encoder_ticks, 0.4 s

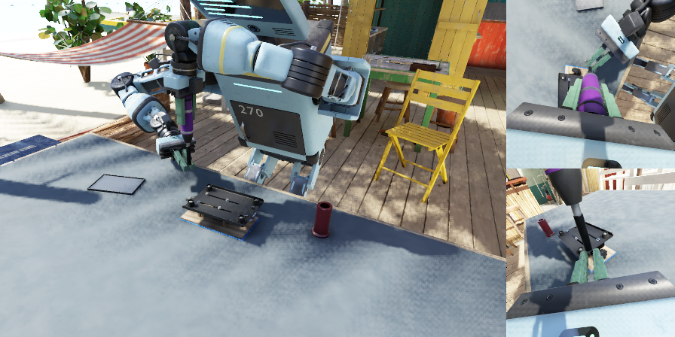R joints 85 66 -83 137 9 -15 -126, 426 -90 106, 48 83 -28, 87 -50 0, 11. L joints 139 1 -83 87 107 -96 -2, 432 -81 257, 0 -5 -100, -100 0 0, 33. Torso joints 340. Base. Camera 1107 476 566, -78 -40 -47, -47 88 4
3014,2798,1103,3607,2145,1879,617,11,3625,2063,1109,3039,3264,958,2026,33,340,0,0,2048

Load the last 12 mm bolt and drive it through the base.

2994,2845,1114,3624,2150,1906,641,11,3602,2144,1109,3046,3243,940,1953,0,340,0,0,2048
